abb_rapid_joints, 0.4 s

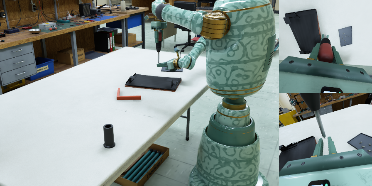R joints 59 28 -103 108 6 -111 -37, 517 -110 79, 97 -9 -23, -9 -100 0, 17. L joints 106 -15 -95 49 135 -108 90, 525 -110 240, 0 0 -100, -14 -99 0, 36. Torso joints 296. Base. Camera -322 1530 648, 48 -79 -38, -86 -51 -2
T_ROB_R: MoveAbsJ [59.4,28.0,-102.7,107.5,5.9,-111.5,-37.0], vmax, fine, tool0;
T_ROB_R: g_MoveTo 16.6;
T_ROB_L: MoveAbsJ [106.1,-14.6,-95.5,49.1,134.6,-107.6,89.7], vmax, fine, tool0;
T_ROB_L: g_MoveTo 36.5;
Set_torso [295.9];
Set_base [0.0,0.0,0.0];

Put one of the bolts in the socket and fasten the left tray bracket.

T_ROB_R: MoveAbsJ [58.6,28.0,-102.5,108.2,5.6,-112.7,-37.0], vmax, fine, tool0;
T_ROB_L: MoveAbsJ [106.3,-14.5,-95.4,49.2,134.8,-107.8,89.9], vmax, fine, tool0;
T_ROB_L: g_MoveTo 26.5;
